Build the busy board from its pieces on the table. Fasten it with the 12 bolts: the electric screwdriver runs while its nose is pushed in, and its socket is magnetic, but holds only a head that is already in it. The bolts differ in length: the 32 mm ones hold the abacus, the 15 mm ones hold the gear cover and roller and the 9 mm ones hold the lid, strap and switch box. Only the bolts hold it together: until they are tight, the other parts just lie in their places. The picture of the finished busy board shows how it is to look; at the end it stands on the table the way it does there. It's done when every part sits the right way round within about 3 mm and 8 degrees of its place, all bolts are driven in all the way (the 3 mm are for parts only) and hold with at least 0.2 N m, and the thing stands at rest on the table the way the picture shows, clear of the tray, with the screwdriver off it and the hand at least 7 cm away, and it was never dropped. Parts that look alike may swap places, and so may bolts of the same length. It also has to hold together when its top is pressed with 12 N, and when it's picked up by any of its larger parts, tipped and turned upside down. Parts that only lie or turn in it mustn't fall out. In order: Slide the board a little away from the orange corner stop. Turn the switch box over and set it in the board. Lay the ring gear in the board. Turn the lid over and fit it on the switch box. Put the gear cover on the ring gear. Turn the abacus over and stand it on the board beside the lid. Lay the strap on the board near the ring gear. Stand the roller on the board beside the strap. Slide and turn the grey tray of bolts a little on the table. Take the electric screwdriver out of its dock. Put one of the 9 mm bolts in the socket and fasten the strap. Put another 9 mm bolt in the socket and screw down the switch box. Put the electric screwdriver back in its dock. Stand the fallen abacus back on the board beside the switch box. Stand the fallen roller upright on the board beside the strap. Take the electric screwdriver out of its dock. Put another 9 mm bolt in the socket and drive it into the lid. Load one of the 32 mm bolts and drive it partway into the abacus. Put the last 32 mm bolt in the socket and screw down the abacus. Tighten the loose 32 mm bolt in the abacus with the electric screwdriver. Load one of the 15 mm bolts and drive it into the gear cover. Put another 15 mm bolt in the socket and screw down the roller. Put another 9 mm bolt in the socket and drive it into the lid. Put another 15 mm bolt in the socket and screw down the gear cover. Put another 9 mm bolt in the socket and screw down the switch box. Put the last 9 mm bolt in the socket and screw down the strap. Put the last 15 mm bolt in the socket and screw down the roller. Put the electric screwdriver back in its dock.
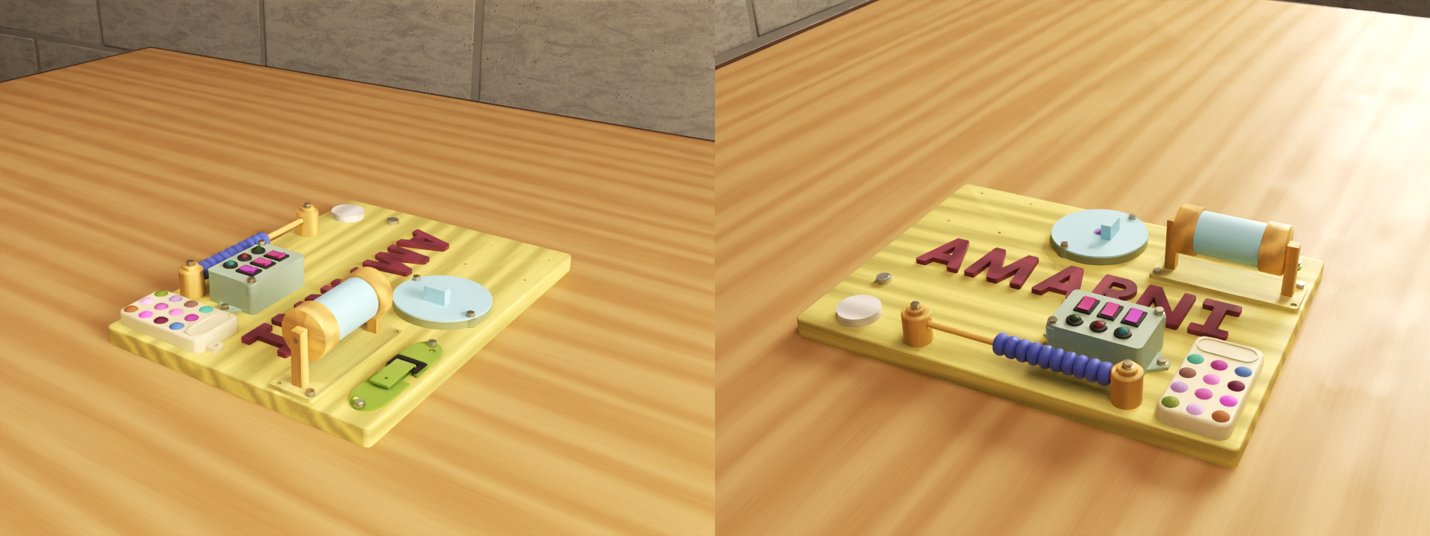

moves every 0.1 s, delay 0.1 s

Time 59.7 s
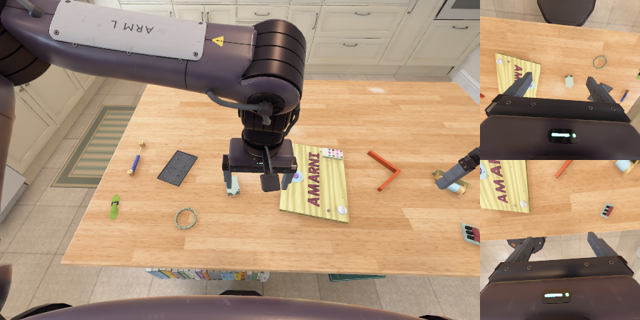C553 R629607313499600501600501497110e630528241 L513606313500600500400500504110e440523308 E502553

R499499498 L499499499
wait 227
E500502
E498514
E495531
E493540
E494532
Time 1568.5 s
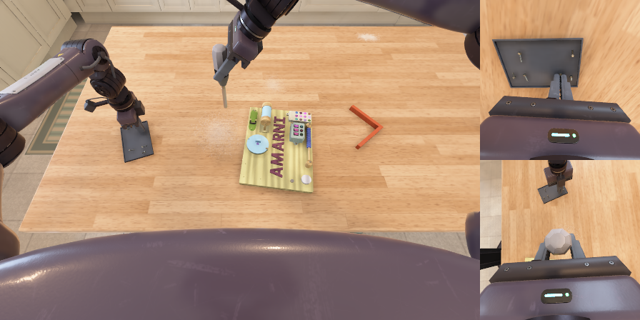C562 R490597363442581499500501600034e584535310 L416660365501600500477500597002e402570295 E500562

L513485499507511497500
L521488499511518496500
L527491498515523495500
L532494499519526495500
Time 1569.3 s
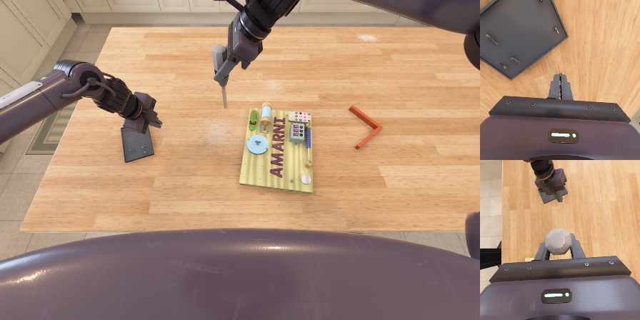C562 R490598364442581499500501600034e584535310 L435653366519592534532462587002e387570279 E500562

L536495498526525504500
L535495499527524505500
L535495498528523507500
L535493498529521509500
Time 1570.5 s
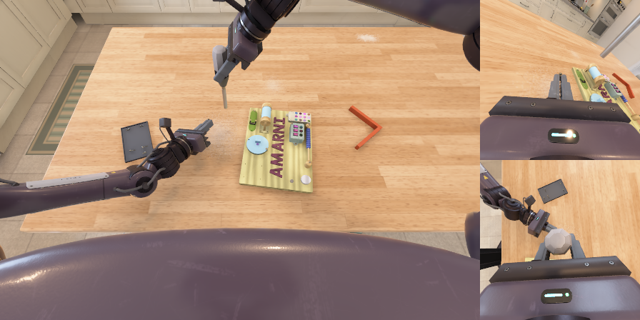C562 R490598364442581499500501600034e584535310 L480645364548524584586467461002e392587274 E500562

L524493494524502512500
L516495495517501508500
L509497498510501505500
L504499499
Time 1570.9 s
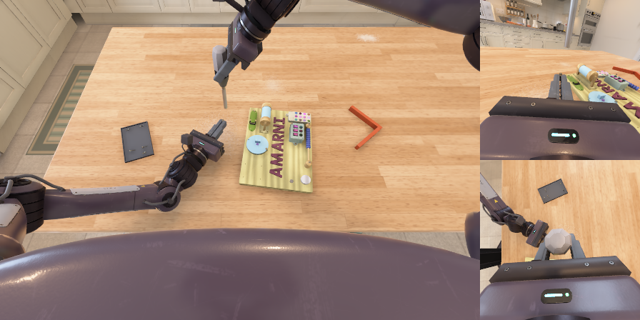C562 R490598364442581499500501600034e583535310 L491642362549502587587498451002e402597277 E500562

L502499499501500500500
hold
L500499499
hold
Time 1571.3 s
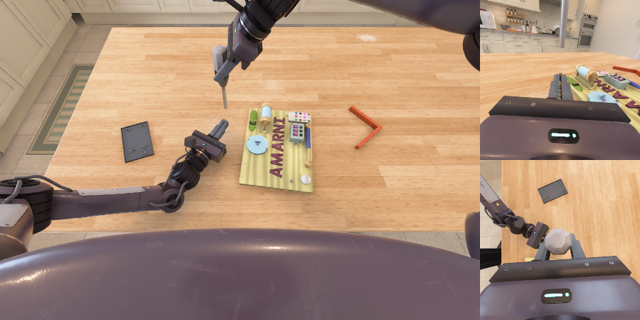C562 R490598364442581499500501600034e584535310 L492642362550500587587501450002e404598277 E500562

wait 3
L501499499500500500509
L502499500
L503499502
L503498505
L503498505500500500509
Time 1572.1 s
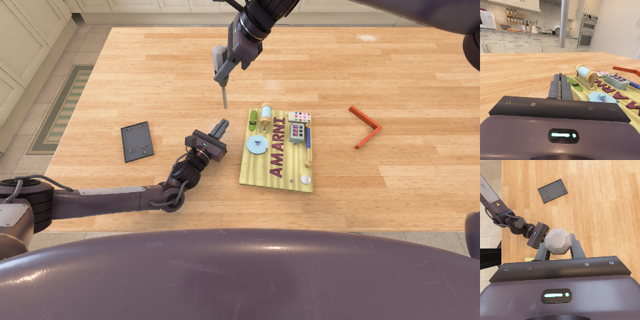C562 R490598364442581499500501600034e584535310 L492642363550500587587501450002e404598278 E500562

L502499504
L502499502500500500509
hold
hold
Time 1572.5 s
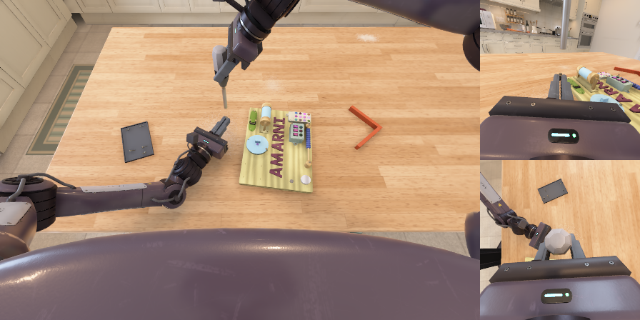C562 R490598364442581499500501600034e584535310 L493642365550500587587501450002e405598279 E500562

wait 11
R501499498
R502503498
R502507499
R502511499
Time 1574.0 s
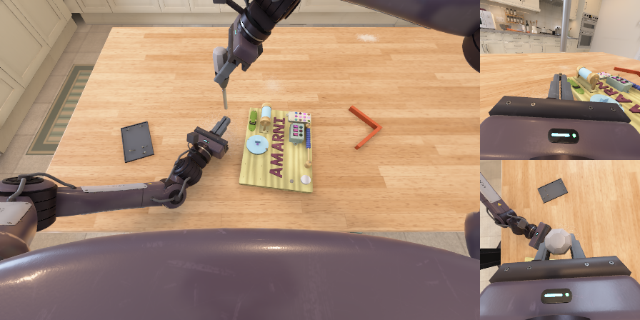C562 R490599364442581499500501600034e584536310 L493642365550500587587501450003e405598279 E500562

R502512499
R502511499
R501508499
R501505499
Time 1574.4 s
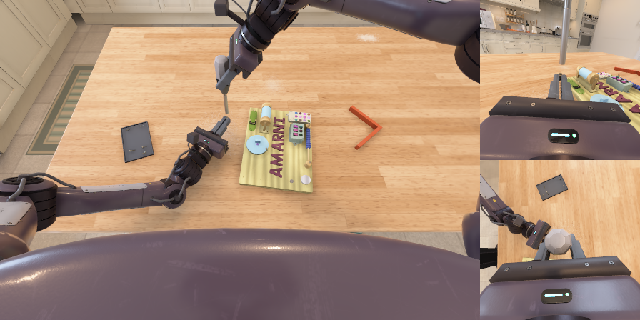C562 R490605364442581499500501600034e584539311 L493642365550500587587501450003e405598279 E500562

R500502498
R500500498
hold
L500498499
hold
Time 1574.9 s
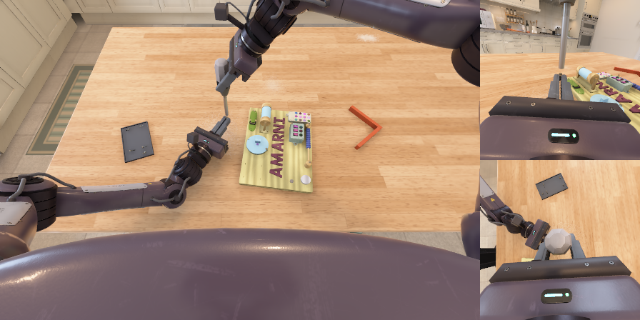C562 R490606364442581499500501600034e584540311 L493642365550500587587501450003e405598279 E500562

hold
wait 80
R500500498
R499502497
R499502497
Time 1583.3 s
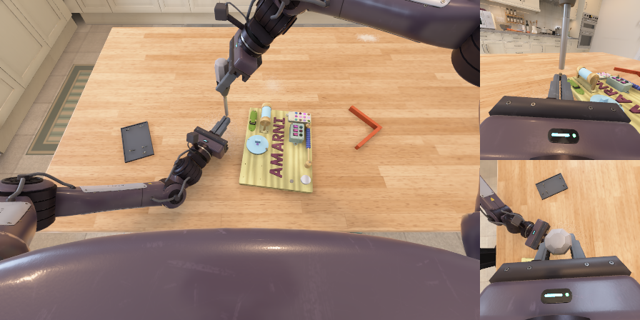C562 R490607364442581499500501600034e584540311 L493642365550500587587501450003e405598279 E500562

R500501497
R500501497
R500502498
R501503499
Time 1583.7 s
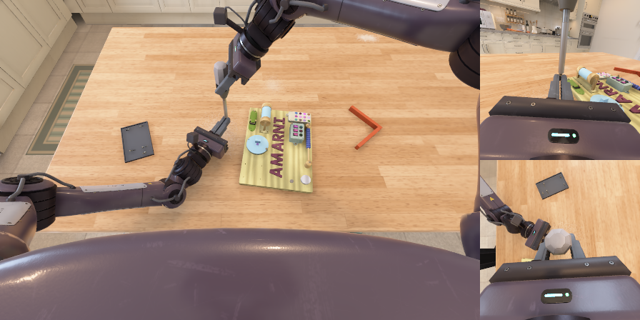C562 R490608363442581499500501600034e584541311 L493642365550500587587501450003e405598279 E500562

R501503499
hold
hold
R501498499 L501497499501500500509
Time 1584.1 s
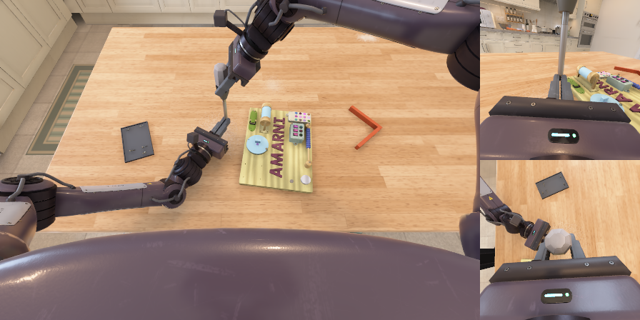C562 R490609363441581499500501600034e584541311 L493642365550501587587501450003e405598279 E500562

R501496499e497495500
R501496500
R501497500
R501499500
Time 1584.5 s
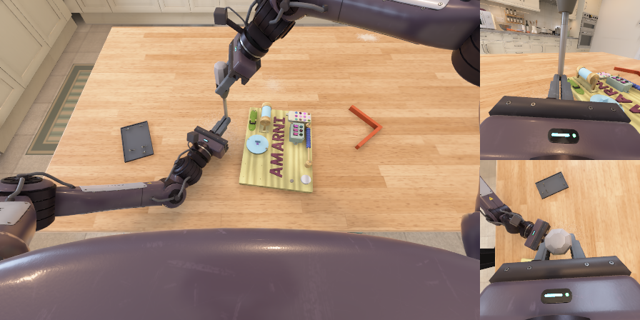C562 R490608363442581499500501600034e584539311 L493641365550500587587502450003e405598279 E500562

R501501499
R501503498
R501505498
R501506498 L500497499
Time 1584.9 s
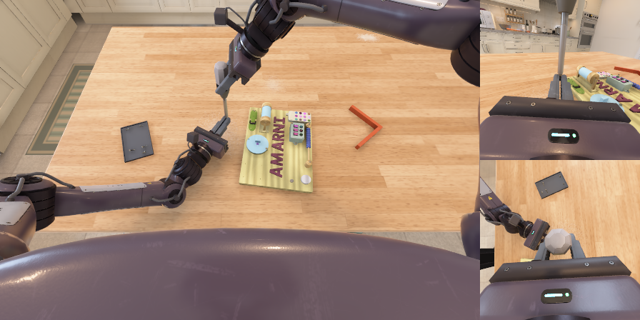C562 R490609364442581499500501600034e584540311 L493642365550501587587502450003e405598279 E500562

R501507498
R501506499
R501505499
R501502498 L501496500501500499500
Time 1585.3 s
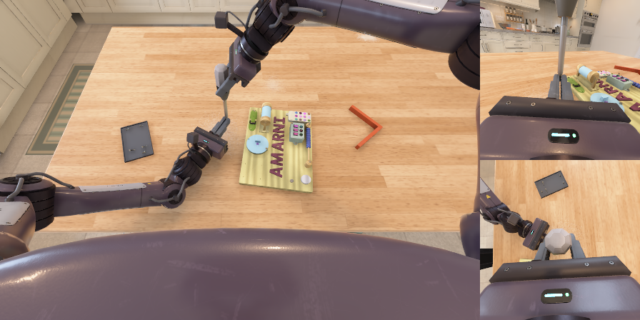C562 R490610364441581499500501600034e584541311 L493642365550501587587502450003e405598279 E500562

R501499498
R501497498 L500496499
R501499499500500500500 L500499499500500500500
R500501499
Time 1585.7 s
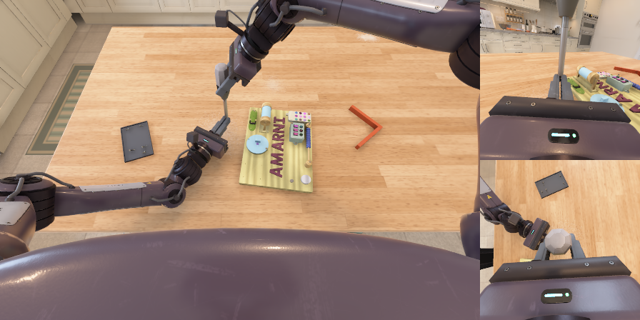C562 R490610364441581499499501600034e584540311 L493642365550501587587501450003e405598279 E500562

hold
L501499498
hold
hold
hold
